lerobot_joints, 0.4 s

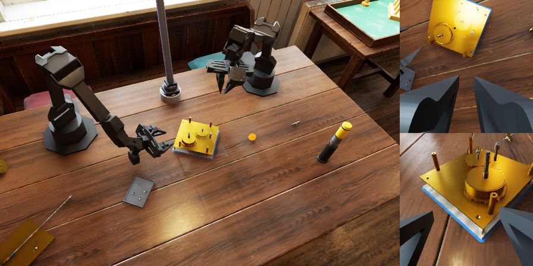R joints 35 11 130 87 51 -134, 281 -122 73, -14 85 -51, 98 18 1, 60. L joints 56 26 35 1 109 -144, 329 67 313, 8 -15 -98, 35 93 -12, 13. Camera 937 -359 1001, -54 31 -78, 42 91 7
{"right_j1.pos": 35.1, "right_j2.pos": 11.2, "right_j3.pos": 129.8, "right_j4.pos": 87.1, "right_j5.pos": 50.9, "right_j6.pos": -133.7, "right_grip.pos": 91, "left_j1.pos": 55.8, "left_j2.pos": 26.3, "left_j3.pos": 35.2, "left_j4.pos": 1.2, "left_j5.pos": 108.6, "left_j6.pos": -144.2, "left_grip.pos": 20}

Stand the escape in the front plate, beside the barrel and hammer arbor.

{"right_j1.pos": 35.1, "right_j2.pos": 11.2, "right_j3.pos": 130.9, "right_j4.pos": 88.0, "right_j5.pos": 50.3, "right_j6.pos": -134.3, "right_grip.pos": 91, "left_j1.pos": 46.0, "left_j2.pos": 23.0, "left_j3.pos": 44.8, "left_j4.pos": 2.1, "left_j5.pos": 111.3, "left_j6.pos": -150.0, "left_grip.pos": 20}
